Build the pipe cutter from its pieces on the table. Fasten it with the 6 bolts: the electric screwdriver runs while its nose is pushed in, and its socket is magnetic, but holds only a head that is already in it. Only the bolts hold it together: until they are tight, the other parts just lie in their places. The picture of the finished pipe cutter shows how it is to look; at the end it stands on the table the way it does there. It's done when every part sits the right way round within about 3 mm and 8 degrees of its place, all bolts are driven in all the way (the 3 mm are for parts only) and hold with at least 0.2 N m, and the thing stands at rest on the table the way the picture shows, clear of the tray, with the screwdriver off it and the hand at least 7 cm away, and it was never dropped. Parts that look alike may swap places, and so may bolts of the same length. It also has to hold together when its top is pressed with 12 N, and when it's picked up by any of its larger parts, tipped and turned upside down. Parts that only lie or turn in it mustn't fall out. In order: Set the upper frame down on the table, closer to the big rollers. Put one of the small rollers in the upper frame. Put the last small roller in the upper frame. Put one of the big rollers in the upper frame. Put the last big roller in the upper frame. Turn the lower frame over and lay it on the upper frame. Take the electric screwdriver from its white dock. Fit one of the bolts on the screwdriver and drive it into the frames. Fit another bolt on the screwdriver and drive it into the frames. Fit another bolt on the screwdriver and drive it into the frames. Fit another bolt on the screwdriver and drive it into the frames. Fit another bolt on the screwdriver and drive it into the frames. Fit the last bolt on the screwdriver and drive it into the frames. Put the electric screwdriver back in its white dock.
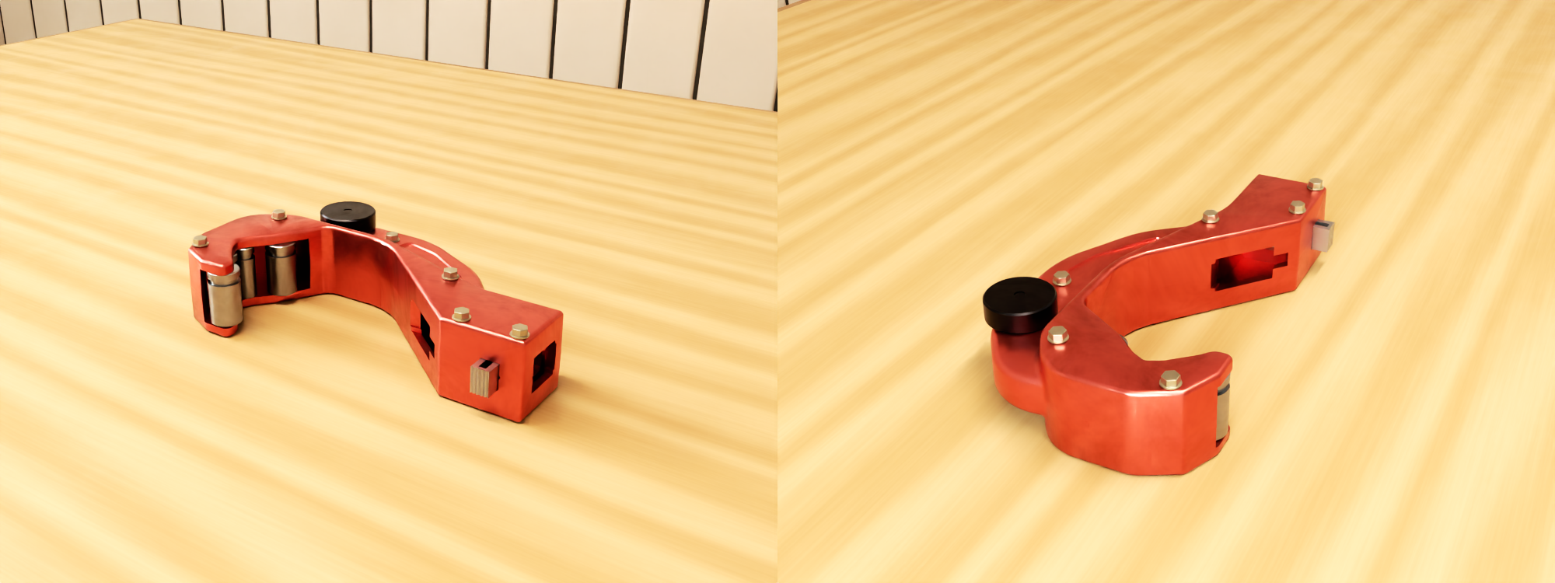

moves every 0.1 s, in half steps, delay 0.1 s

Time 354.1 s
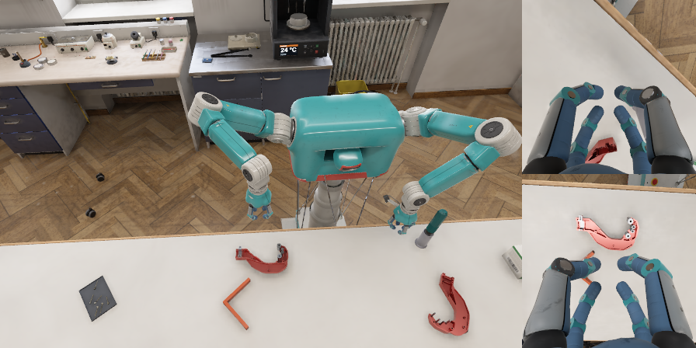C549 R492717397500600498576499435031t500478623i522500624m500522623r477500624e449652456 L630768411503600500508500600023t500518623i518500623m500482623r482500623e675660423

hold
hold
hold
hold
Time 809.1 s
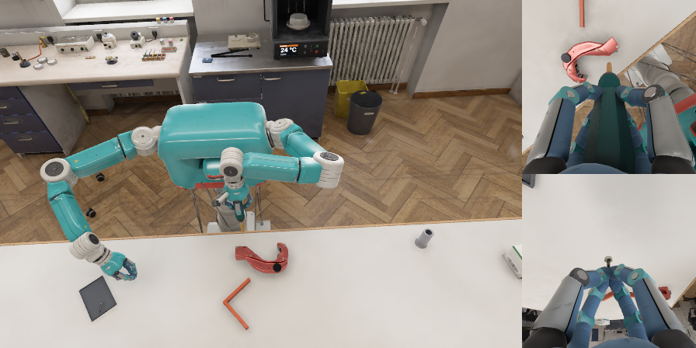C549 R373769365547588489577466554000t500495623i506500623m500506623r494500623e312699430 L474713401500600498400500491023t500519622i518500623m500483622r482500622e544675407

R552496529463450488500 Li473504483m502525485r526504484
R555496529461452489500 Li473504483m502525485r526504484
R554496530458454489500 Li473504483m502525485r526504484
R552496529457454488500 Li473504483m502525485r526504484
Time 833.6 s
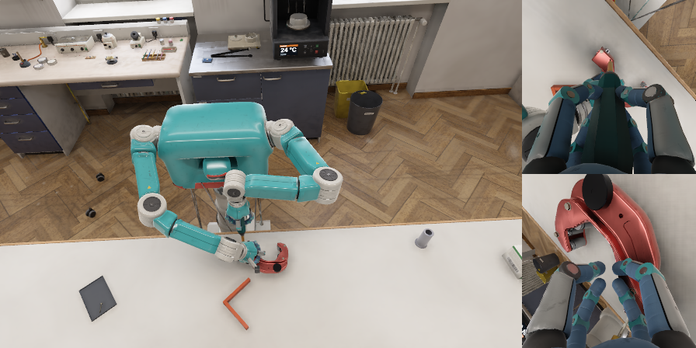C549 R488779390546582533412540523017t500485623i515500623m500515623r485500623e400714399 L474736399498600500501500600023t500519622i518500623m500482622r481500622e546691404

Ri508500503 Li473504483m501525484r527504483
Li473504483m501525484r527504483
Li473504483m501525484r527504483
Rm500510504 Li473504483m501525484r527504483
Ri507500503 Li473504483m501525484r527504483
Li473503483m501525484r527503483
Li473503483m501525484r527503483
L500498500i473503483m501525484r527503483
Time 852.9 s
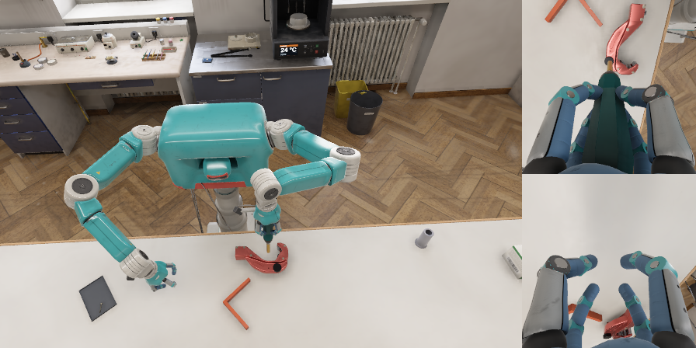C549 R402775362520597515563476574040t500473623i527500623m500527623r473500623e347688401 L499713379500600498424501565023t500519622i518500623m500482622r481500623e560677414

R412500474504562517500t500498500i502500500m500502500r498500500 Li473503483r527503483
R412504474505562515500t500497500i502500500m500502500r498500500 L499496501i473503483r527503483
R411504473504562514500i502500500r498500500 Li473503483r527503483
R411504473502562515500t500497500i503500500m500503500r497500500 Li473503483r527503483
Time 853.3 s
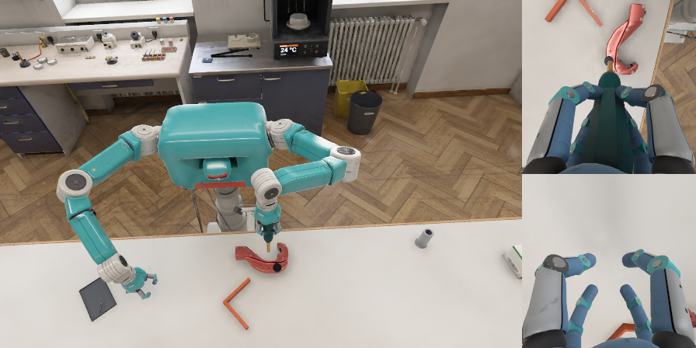C549 R382776356514598511592483535045t500471623i529500623m500529623r471500623e342686404 L499713379500600498424501565023t500519622i518500623m500482622r481500622e560677414

R412502474499562516500i502500500m500502500r498500500 Li473503483r527503483
R414502476499562513500t500498500i503500500m500503500r497500500 Li473503483r527503483
R415502474498562511500i502500500r498500500 Li473503483r527503483
R415504474498562511500t500498500i503500500m500503500r498500500 Li473503483r527503483
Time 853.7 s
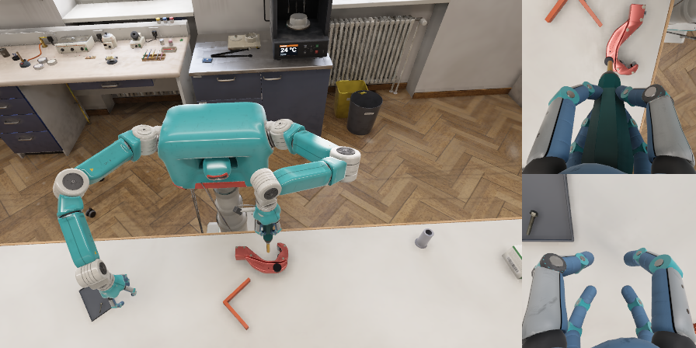C549 R363777350507599507599493489050t500468623i532500623m500532623r468500623e339686406 L499713379500600498424501565023t500519622i518500623m500482622r481500622e560677414

R420504476496558510500i502500500m500502500r498500500 Li473503483r527503483
R428504478496552510500t500498500 Li473503483r527503483
R444500484496542507500m500501500 Li473503483r527503483
R461498492496528504500 Li473503483r527503483
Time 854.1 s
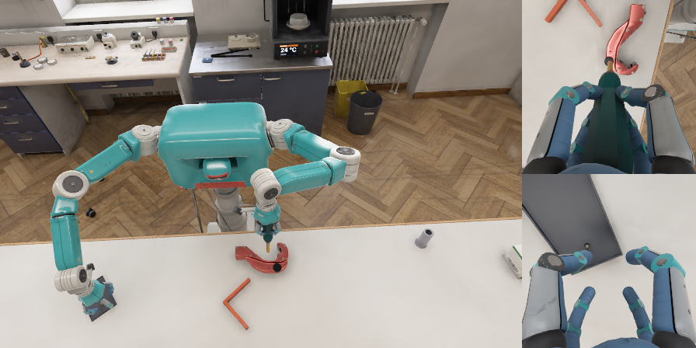C549 R345778345502600503585500448055t500466623i534500623m500534623r466500623e337689406 L499713379500600498424501565023t500519622i518500623m500482622r481500622e560677414

R479498497497514503500 Li473503483r527503483
Li473503483r527503483
Li473503483r527503483
Li473503483r527503483
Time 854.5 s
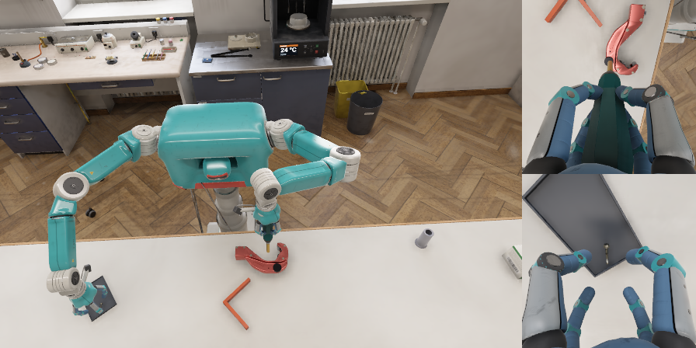C549 R340779343500600501577501437056t500465623i534500623m500535623r466500623e337690406 L499713379500600498424501565023t500519622i518500623m500482622r481500622e560677414

Li473503483r527503483
Li473503483r527503483
Li473503483r527503483
Li473503483r527503483
Li473503483r527503483
Li473503483r527503483
Li473503483r527503483
R499496501 Li473503483r527503483
Li473503483r527503483
Li473503483m500527483r527503483
Li473503483r527503483
Li473503483r527503483
Li473503483r527503483
Li473503483r527503483
Li473503483r527503483
Li473503483r527503483
Li473503483r527503483
Li473503483r527503483
Li473503483r527503483
Li473503483r527503483
Li473503483r527503483
R500498503t500505500i495500500m500495500r505500500 Li473503483r527502483
R498506509 Li473502483r527502483
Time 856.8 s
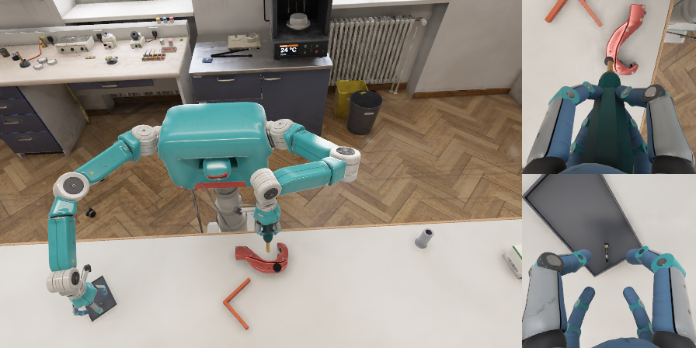C549 R340779343500600501578501437056t500465623i534500623m500535623r466500623e337690406 L499713379500600498424501565023t500519622i518500623m500482622r481500622e560677414

R495516514t500509500i490500500m500490500r510500500 Li473502483r527502483
R492520517t500512500i488500500m500488500r512500500 Li473502483r527502483
R492520517t500512500i487500500m500488500r512500500 Li473502483r527502483
R495522517t500512500i487500500m500487500r513500500 Li473502483r527502483
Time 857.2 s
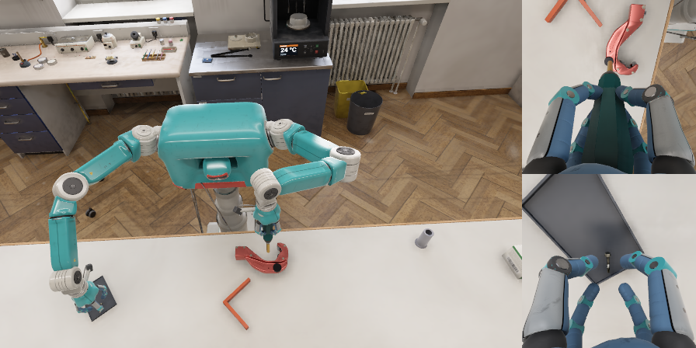C549 R339782346500600501578501437034t500477623i524500624m500524624r476500624e336691407 L499713379500600498424501565023t500519622i518500623m500482622r481500622e560677414

R498524511t500512500i487500500m500487500r513500500 Li473502483r527502483
R499524507t500505498i493500497m500493497r507500497 Li473502483r527502483
R500520503499500499500t500510495i485500492m500485492r515500492 Li473502483r527502483
R499510501t500515492i479500487m500479487r521500487 Li473502483r527502483
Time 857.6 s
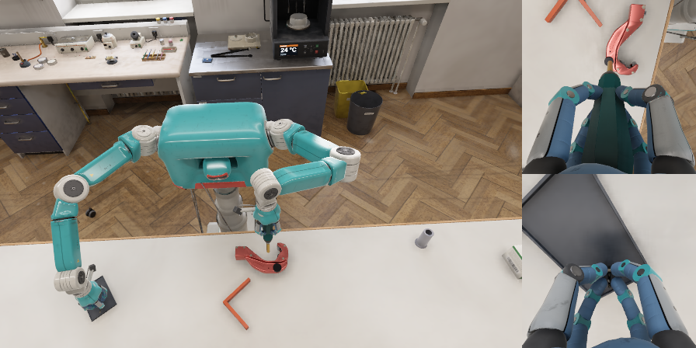C549 R338788348500600501578501437010t500488622i511500622m500512622r488500622e335693407 L499713379500600498424501565023t500519622i518500623m500482622r481500622e560677414

Rt500514493 Li473502483r527502483
Li473502483r527502483
Rm500485491 Li473502483r527502483
Lt500483491i473502484r527502484
Rr514500491 Li473502484r527502484
Li473502483r527502483
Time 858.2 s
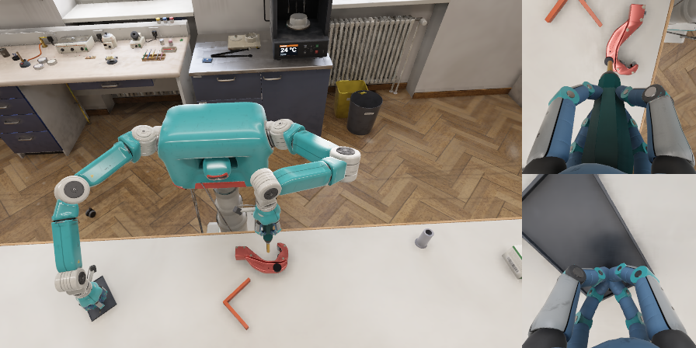C549 R338789347500600501578500437000t500493621i506500620m500506620r494500620e335695407 L499713379500600498424501565023t500519622i518500623m500482622r481500622e560677414

Li473502483r527502483
Li473502483r527502483
R501500501 Li473502483r527502483
Li473502483r527502483
R500502503 Li473502483r527502483
R499502501 Li473502483r527502483
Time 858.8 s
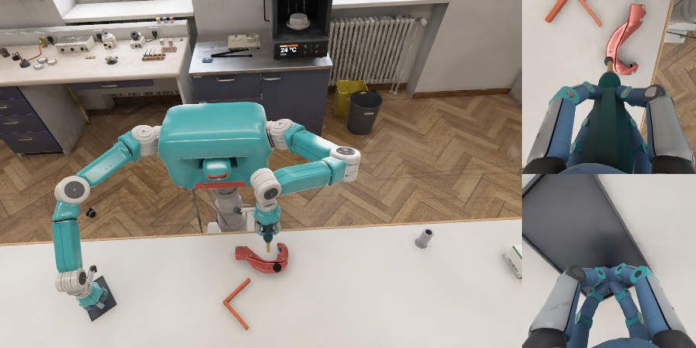C549 R338790347500600501578500437000t500493621i506500620m500506620r494500620e335695407 L499713379500600498424501565023t500519622i518500623m500482622r481500622e560677414

R499502501t500509495i487500492m500486492r513500492 Li473502483r527502483
R500502503t500505497i492500496m500492496r507500496 Li473502483r527502483
R500496503t500501500i497500499m500497499r502500500 Li473502483r527502483
Li473502483r527502483
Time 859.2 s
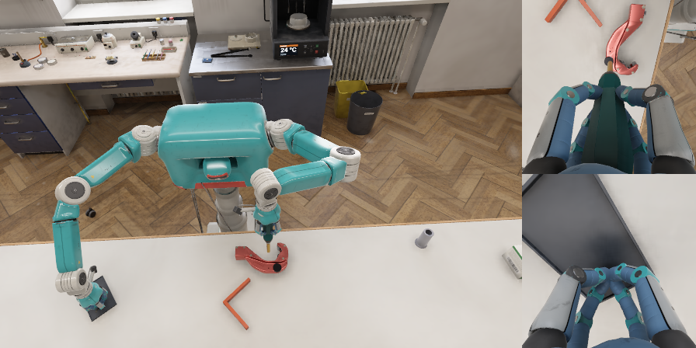C549 R338790347500600500578500437000t500494621i506500620m500507621r495500619e335695407 L499713379500600498424501565023t500519622i518500623m500482622r481500622e560677414

R499498501m500496498 Li473502483r527502483
Ri495500498m500495498 Li473502483r527502483
Li473502483r527502483
Li473502483r527502483
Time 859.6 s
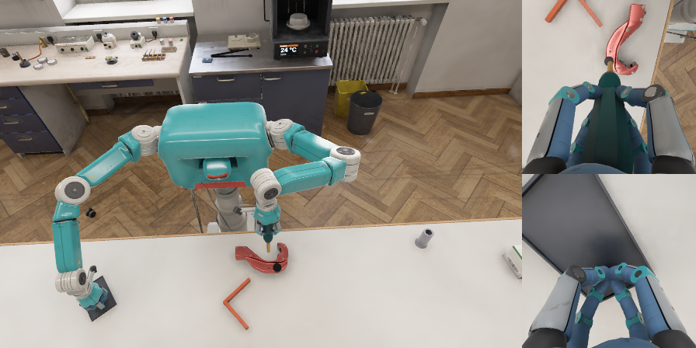C549 R338790347500600500578500437002t500493622i507500621m500508621r494500621e335695407 L499713379500600498424501565023t500519622i518500623m500482622r481500622e560677414

Rm500494497r504500498 Li473502483r527502483
Rt500503498 Li473502483r527502483
R499498504 Li473502483r527502483
R499498510 Li473502483r527502483
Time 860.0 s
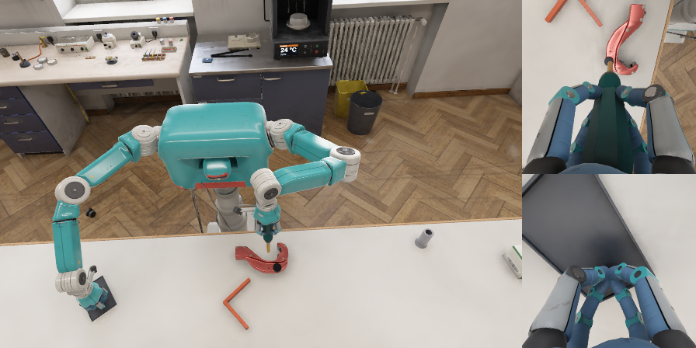C549 R338790347500600501578500437002t500493622i507500621m500508622r494500621e335695407 L499713379500600498424501565023t500519622i518500623m500482622r481500622e560677414

R499500516 Li473502483r527502483
R499500518t500498502i503500502m500502502r496500503 Li473502483r527502483
R498496517t500497502 Li473502483r527502483
R498490511m500502501 Li473502484r527502484
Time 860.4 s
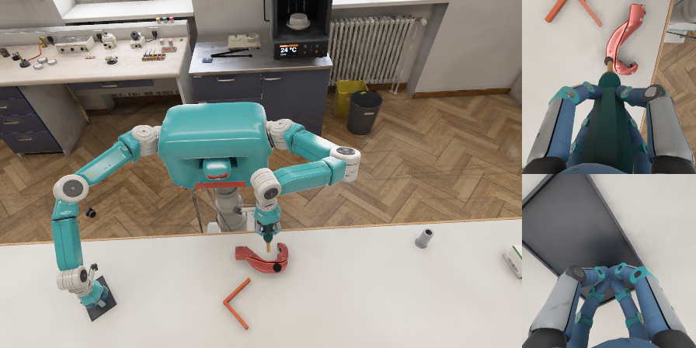C549 R338790350500600500578500437003t500492622i507500622m500508622r494500621e333694408 L499713379500600498424501565023t500519622i518500623m500482622r481500622e560677414

R499482504t500493500i507500500m500506500r490500502 Li473502484r527502484
R501472496t500491500i510500500m500509500r487500501 Li473502483r527502483
R501464490t500496500i505500500m500505500r494500500 Li473502483r527502483
R502462489t500491500i511500500m500510500r490500500 Li473502483r527502483
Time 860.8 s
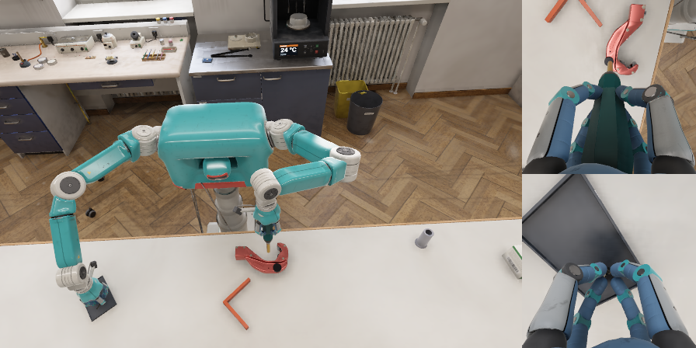C549 R338787351500600501578500437015t500485623i513500623m500514623r486500623e332691409 L499713379500600498424501565023t500519622i518500623m500482622r481500622e560677414

R502464489t500495500i505500500m500505500r496500500 Li473502484r527502484
R502468489t500488500i513500500m500513500r488500500 Li473502484r527502484
R502474491t500486500i515500500m500515500r486500500 Li473502484r527502484
R501484496 Li473502483r527502483
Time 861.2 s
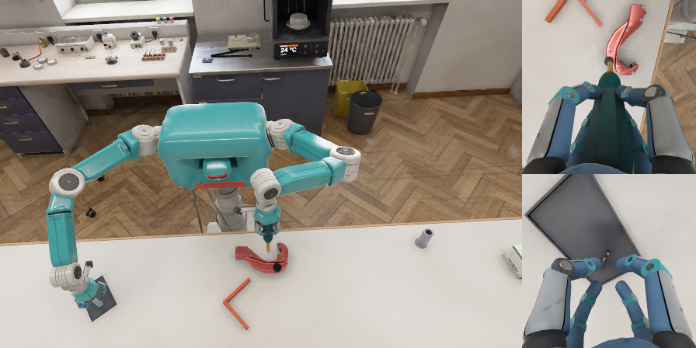C549 R339780348500600501578500437031t500477623i522500623m500522623r478500623e333688409 L499713379500600498424501565023t500519622i518500623m500482622r481500622e560677414

Ri508500500 Li473502483r527502483
Li473502484r527502484
Li473502484r527502484
Li473502484r527502484
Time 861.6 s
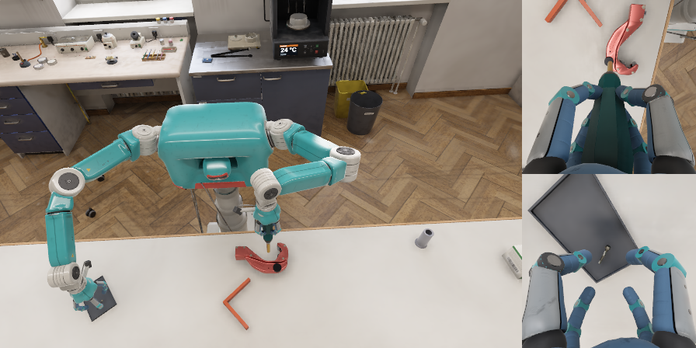C549 R339778347500600501578500437056t500465623i534500623m500535623r466500623e333687409 L499713379500600498424501565023t500519622i518500623m500482622r481500622e560677414

Li473502483r527502483
Li473502483r527502483
Li473502483r527502483
Li473502484r527502484
Li473502484r527502484
Li473502484r527502484
Li473502483r527502483
Li473502483r527502483
Li473502483r527502483
Li473502484r527502484
Li473502484r527502484
Li473502483r527502483
Li473502483r527502483
Li473502483r527502483
Li473502484r527502484
Li473502484r527502484
Li473502483r527502483
Li473502483r527502483
Li473502483r527502483
Li473502484r527502484
Li473502484r527502484
Li473502483r527502483
Li473502483r527502483
Li473502483r527502483
Li473502484r527502484
Li473502484r527502484
Li473502483r527502483
Li473502483r527502483
Li473502483r527502483
Li473502484r527502484
R499500501500504500500t500505500i495500500m500495500r505500500 Li473502484r527502484
R497508500500520500500 Li473502483r527502483
R494514500500534500500t500510500i490500500m500490500r511500500 Li473502483r527502483
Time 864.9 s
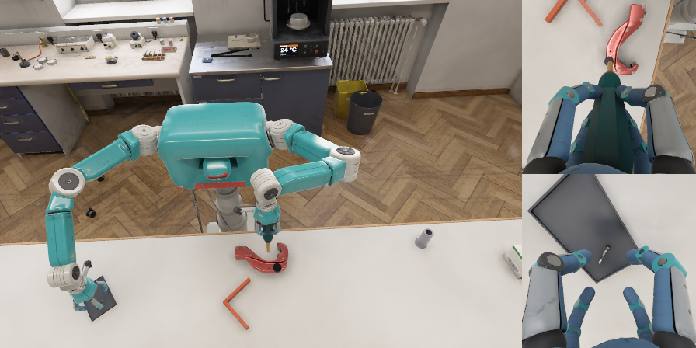C549 R339779347500600501577500436055t500466623i534500623m500534623r466500623e334688409 L499713379500600498424501565023t500519622i518500623m500482622r481500622e560677414

R493518499500540500500t500506498i492500498m500492498r508500498 Li473502483r527502483
R491520498500542500500t500515495i480500493m500479492r521500492 Li473502484m499527483r527502484
R493520499500540500500t500524488i467500482m500467481r533500481 Li473502484m499527483r527502484
R492520500500534500500t500529482i462500472m500462471r538500471 Li473502483m499527483r527502483
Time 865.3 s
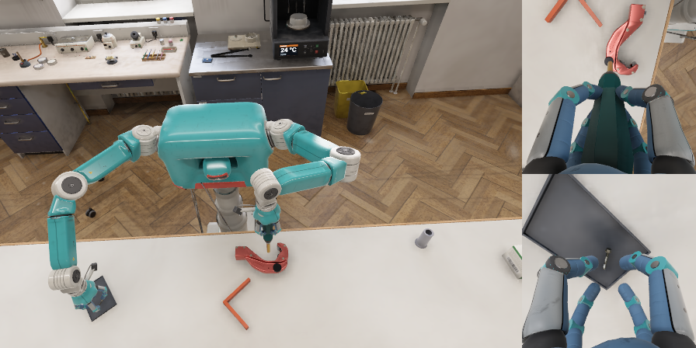C549 R337783346500600501556501417033t500477621i522500621m500523621r478500621e335691407 L499713379500600498424501565023t500519622i518500623m500482622r481500622e560677414

R496522502500520500500t500522486i471500478m500471479r528500478 Li473502483m499527483r527502483
R500522503t500515491i478500484m500477485r522500485 Li473502483m499527483r527502483
R501518501 Li473502484m499527483r527502484
R499512501t500516489i477500481m500476482r523500482 Li473502484m499527483r527502484
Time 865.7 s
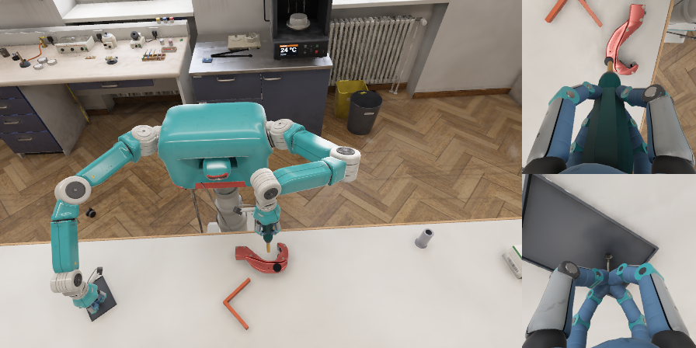C549 R337788346500600501542501409000t500493615i505500614m500506614r496500614e336695406 L499713379500600498424501565023t500519622i518500623m500482622r481500622e560677414

R499508501t500517488i476500479m500475480r524500480 Li473502483m499527483r527502483
R500506500t500515490i478500482m500477483r522500483 Li473502483m499527483r527502483
Rt500513492i481500486m500480487r519500487 Li473502483m499527483r527502483
Rt500510494i484500489m500483490r516500490 Li473502484m499527483r527502484
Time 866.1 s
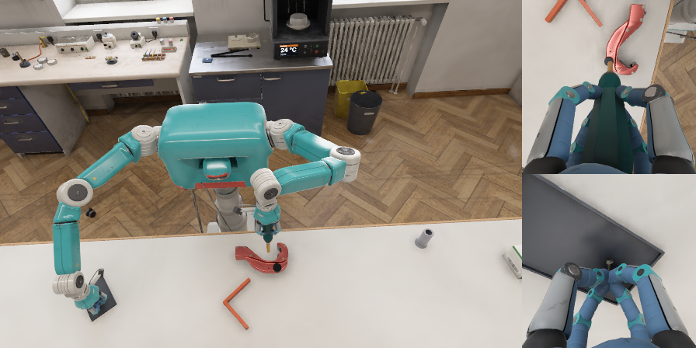C549 R336791346500600501542501409000t500493617i505500616m500506616r496500616e337697406 L499713379500600498424501565023t500519622i518500623m500482622r481500622e560677414

R500496503t500490506i512500507m500511507r488500507 Li473502484m499527483r527502484
Li473502483m499527483r527502483
Li473502483m499527483r527502483
Ri511500505 Li473502483m499527483r527502483
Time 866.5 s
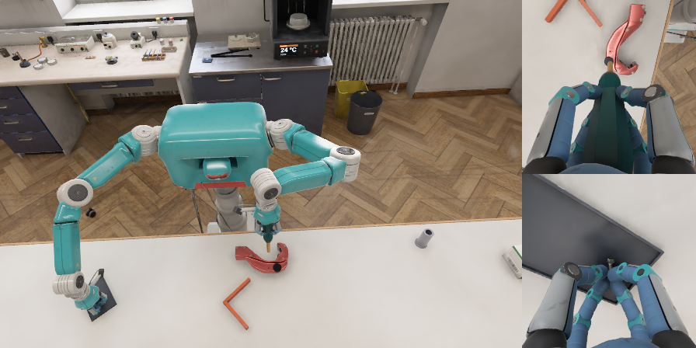C549 R337791346500600501542501409011t500487622i508500619m500512621r490500621e337697406 L499713379500600498424501565023t500519622i518500623m500482622r481500622e560677414

Rt500499500i512500505r497500501 Li473502484m499527483r527502484
Ri505500502 Li473502484m499527483r527502484
Rt500505500i496500500m500496500r504500500 Li473502483m499527483r527502483
Li473502483m499527483r527502483
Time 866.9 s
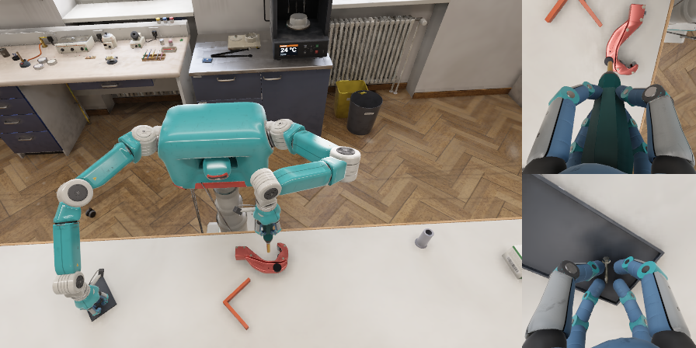C549 R337791346500600501542501409019t500484623i517500623m500516623r484500623e337697406 L499713379500600498424501565023t500519622i518500623m500482622r481500622e560677414

R500498503t500505500i495500500m500495500r505500500 Li473502483m499527483r527502483
Rt500505500i495500500m500495500r505500500 Li473502484m499527483r527502484
Rt500505500i495500500m500495500r505500500 Li473502484m499527483r527502484
Rt500505500i495500500m500495500r505500500 Li473502483m499527483r527502483
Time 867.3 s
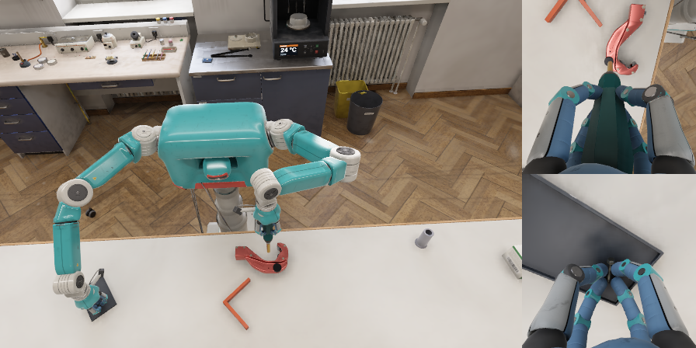C549 R337791346500600501542501409009t500489623i512500623m500512623r488500623e337697406 L499713379500600498424501565023t500519622i518500623m500482622r481500622e560677414

Rt500502500i499500500m500495500r505500500 Li473502483m499527483r527502483
Rt500499500m500495500r506500500 Li473502483m499527483r527502483
Rt500502499i497500499m500498499r503500499 Li473502484m499527483r527502484
Rt500508495i489500494m500491494r509500494 Li473502484m499527483r527502484
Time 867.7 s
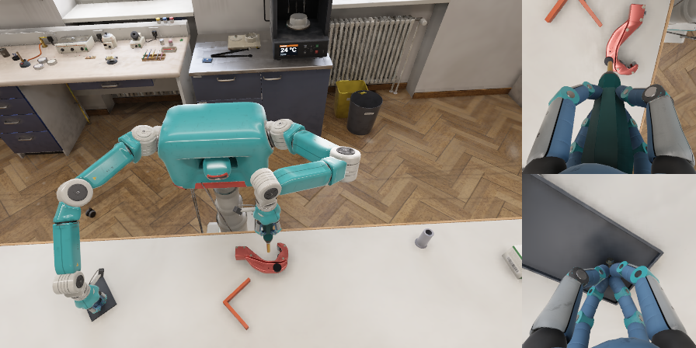C549 R337791346500600501542501409003t500492624i510500624m500508624r492500624e337697406 L499713379500600498424501565023t500519622i518500623m500482622r481500622e560677414

Rt500508496i489500495 Li473502483m499527483r527502483
Rt500507496 Li473502483m499527483r527502483
Li473502483m499527483r527502483
Li473502484m499527483r527502484
Li473502484m499527483r527502484
Li473502483m499527483r527502483
Li473502483m499527483r527502483
Li473502483m499527483r527502483
Li473502484m499527483r527502484
Li473502484m499527483r527502484
Rm500492496 Li473502483m499527483r527502484
Li473502483m499527483r527502483
R499488501 Li473502483m499527483r527502483
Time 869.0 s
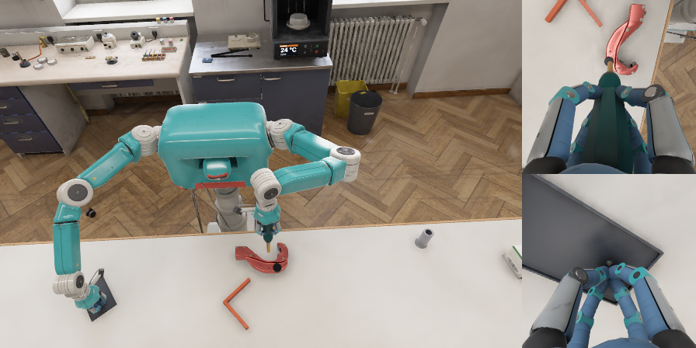C549 R337791346500600501542501409000t500494623i507500623m500507623r493500623e337697406 L499713379500600498424501565023t500519622i518500623m500482622r481500622e560677414

R499472501 Li473502483m499527482r527502483
R501452501t500506497r509500495 Li473502483m499527482r527502483
R507438501t500507497i490500495m500491495r510500495 Li473502483m499527483r527502484
R517436505500498500500t500508496i489500494m500489494r511500494 Li473502483m499527483r527502483
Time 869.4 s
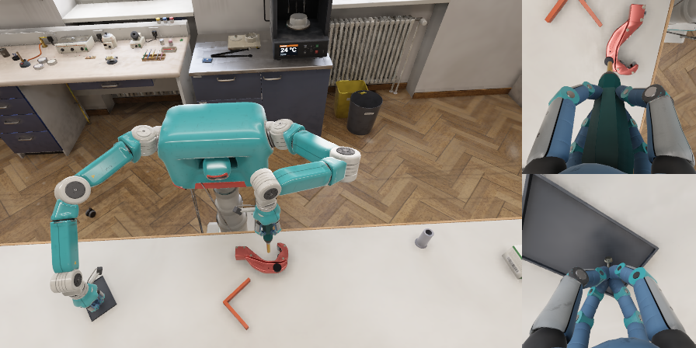C549 R337786346500600501542501409000t500494623i507500623m500506623r493500623e336693407 L499713379500600498424501565023t500519622i518500623m500482622r481500622e560677414

R524440509500496500500t500509496i488500493m500488493r513500493 Li473502483m499527483r527502483
R532450510498478493500t500510495i487500492m500487492r514500492 Li473502483m499527483r527502483
R533464511495456485500t500511494i485500491m500486491r515500491 Li473502483m499527483r527502483
R536478514492446482500t500511493i484500490m500484490r516500490 Li473502483m499527483r527502484
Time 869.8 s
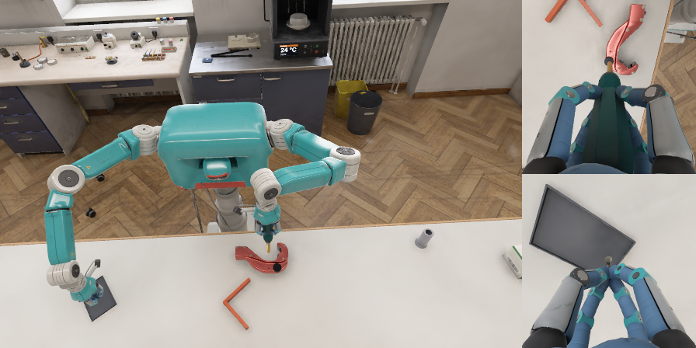C549 R342774347502600500549499413000t500494623i507500623m500506623r493500623e334683409 L499713379500600498424501565023t500519622i518500623m500482622r481500622e560677414

R543484515491444483500t500512492i483500489m500483489r517500489 Li473502483m499527483r527502484
R553488516488442484500t500513492i482500488m500482488r518500488 Li473502483m499527483r527502483
R559492516485442484500t500513492i481500487m500481487r520500487 Li473502483m499527483r527502483
R557496517485442484500t500514491i480500486m500480486r520500486 Li473502483m499527483r527502483
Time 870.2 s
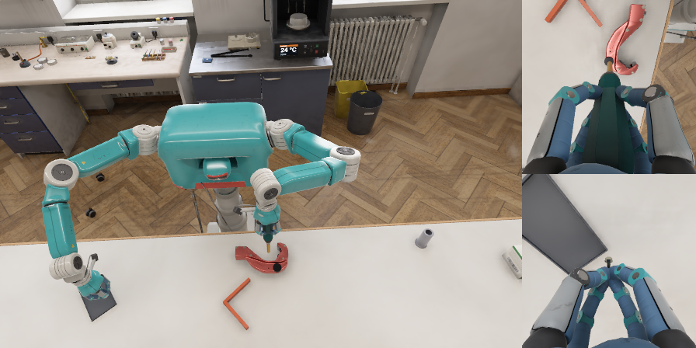C549 R352770350515599497579486441000t500495623i506500623m500506623r494500623e329682413 L499713379500600498424501565023t500519622i518500623m500482622r481500622e560677414

R556496519482442484500 Li473502483m499527483r527502484
R558498520479444484500 Li473502483m499527483r527502484
R560498520478444485500 Li473502483m499527483r527502483
R559494518475444486500 Li473502483m499526483r527502483
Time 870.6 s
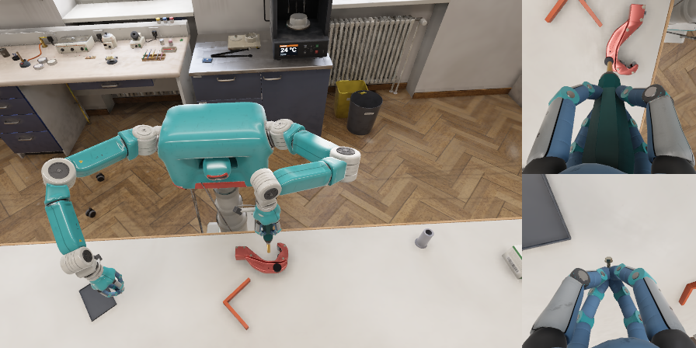C549 R365770353529596494594470482000t500495623i506500623m500506623r494500623e326684416 L499713379500600498424501565023t500519622i518500623m500482622r481500622e560677414

R557492517472446486500 Li473502483m499526483r527502483
R558494520472446486500 Li473502483m499527483r527502484
R558496520471446487500 Li473502483m499527483r527502484
R559498518468448487500 Li473502483m499526483r527502483
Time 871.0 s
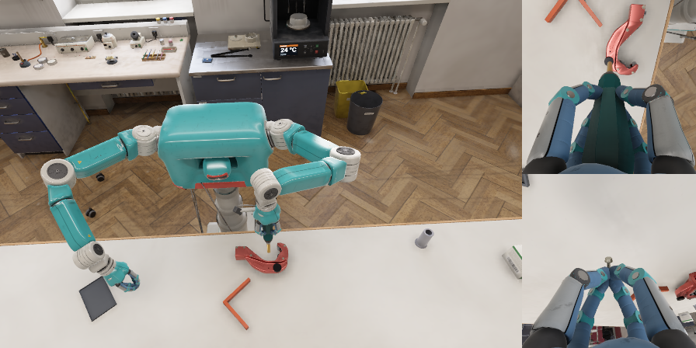C549 R378770356542590491588462528000t500495623i506500623m500506623r494500623e323687417 L499713379500600498424501565023t500519622i518500623m500482622r481500622e560677414

R562498518465450487500 Li473502483m499526483r527502483
R562496518464450489500 Li473502483m499526483r527502483
R562494518461452489500 Li473502483m499526483r527502483
R562494518461454489500 Li473502483m499526483r527502483
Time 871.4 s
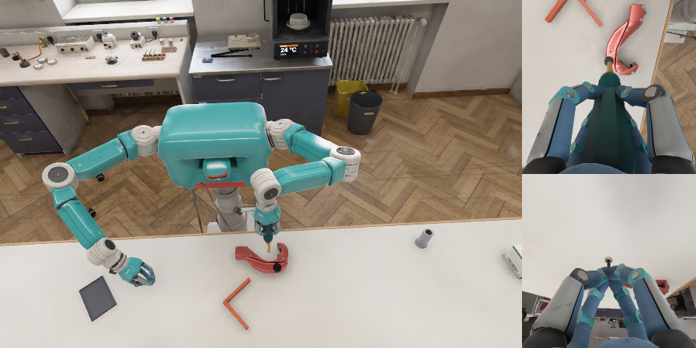C549 R392769360554583487566467567000t500495623i506500623m500506623r494500623e322692418 L499713379500600498424501565023t500519622i518500623m500482622r481500622e560677414

R560496520461454489500 Li473502483m499526483r527502483
R559496518458454489500 Li473502483m499526483r527502483
R559496518456456489500 Li473502483m499526483r527502483
R559494518454458491500 Li473502483m499526483r527502483
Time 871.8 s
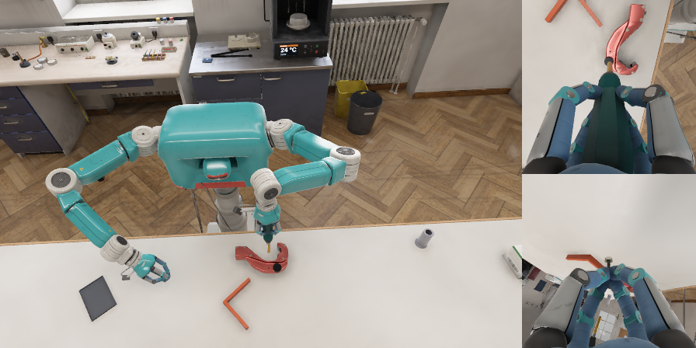C549 R405769363565574485536488592000t500495623i506500623m500506623r494500623e322699417 L499713379500600498424501565023t500519622i518500623m500482622r481500622e560677414

R559494518451460491500 Li473502483m499526483r527502483
R560496517451462491500 Li473502483m499526483r527502483
R560498517451464491500 Li473502483m499526483r527502483
R562498518450466492500 Li473503483m499526483r527502483
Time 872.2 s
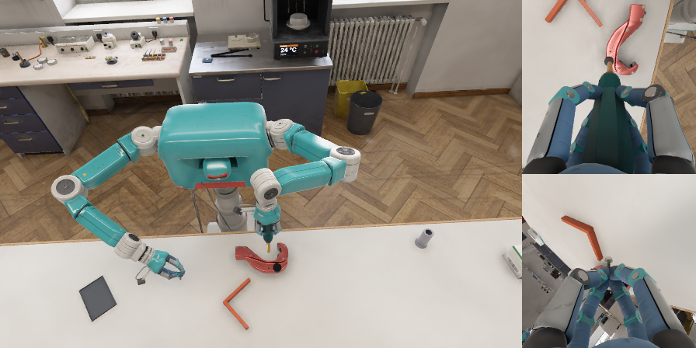C549 R419768367575563482506521598000t500495623i506500623m500506623r494500623e324707416 L499713379500600498424501565023t500519622i518500623m500482622r481500622e560677414

R560496520447468493500 Li473503483m499526483r527503483
R560494520446468491500 Li473503483m499526483r527503483
R559494518444470493500e524534489 Li473503483m499526483r527503483
R560496517444474493500 Li473503483m499526483r527503483
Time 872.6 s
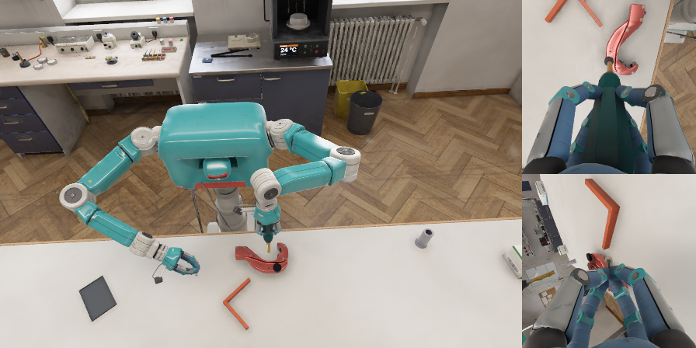C549 R432768370583551479485557581000t500495623i506500623m500506623r494500623e328716414 L499713379500600498424501565023t500519622i518500623m500482622r481500622e560677414

R562496518443474494500 Li473503483m499526483r527503483
R560498520443476494500e532546494 Li473503483m499526483r527503483
R560496520443478494500 Li473503483m499526483r527503483
R559498521443480494500e533568508 Li473503483m499526483r527503483
